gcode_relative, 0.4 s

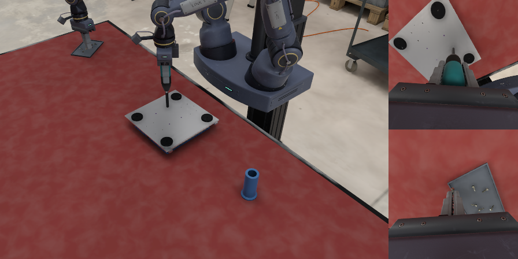R 488 -538 48, -1 14 -99, 23 -96 -14, 2. L 456 35 176, 0 0 -100, -58 -81 0, 35. Base. Camera 1029 912 872, -46 -58 -67, -79 62 0

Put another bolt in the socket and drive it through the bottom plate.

T1 G91 G1 X-0.2 Y47.0 Z12.1 A10.4 B-3.3 C11.2 S0.0
T2 G91 G1 X0.0 Y0.0 Z0.0 A0.0 B0.0 C0.0 S1.1
